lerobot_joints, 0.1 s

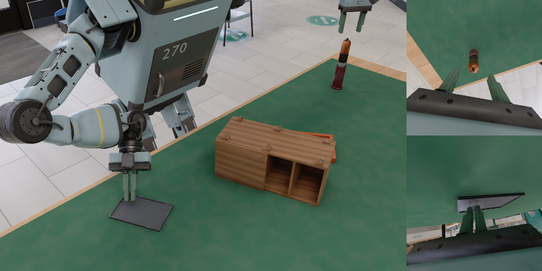R joints 73 65 -122 140 -9 -105 -41, 271 -367 26, 56 -49 -67, 66 75 1, 6. L joints 118 101 -87 93 90 -99 -43, 314 656 254, 0 0 -100, -57 -82 0, 62. Torso joints 444. Base. Camera 945 -726 752, -59 56 -58, 69 72 -1
{"right_j1.pos": 73.0, "right_j2.pos": 64.7, "right_j3.pos": -121.9, "right_j4.pos": 140.3, "right_j5.pos": -9.4, "right_j6.pos": -105.0, "right_j7.pos": -40.9, "right_grip.pos": 6, "left_j1.pos": 117.7, "left_j2.pos": 101.3, "left_j3.pos": -87.0, "left_j4.pos": 93.4, "left_j5.pos": 89.5, "left_j6.pos": -98.5, "left_j7.pos": -42.8, "left_grip.pos": 57, "t1.pos": 443.8, "forward.pos": 0.0, "left.pos": 0.0, "turn_left.pos": 0.0}

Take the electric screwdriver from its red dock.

{"right_j1.pos": 78.4, "right_j2.pos": 67.7, "right_j3.pos": -116.8, "right_j4.pos": 141.5, "right_j5.pos": -0.4, "right_j6.pos": -99.3, "right_j7.pos": -44.4, "right_grip.pos": 0, "left_j1.pos": 117.7, "left_j2.pos": 101.2, "left_j3.pos": -87.0, "left_j4.pos": 93.3, "left_j5.pos": 89.5, "left_j6.pos": -98.5, "left_j7.pos": -42.8, "left_grip.pos": 57, "t1.pos": 443.9, "forward.pos": -0.1, "left.pos": 0.1, "turn_left.pos": 0.0}
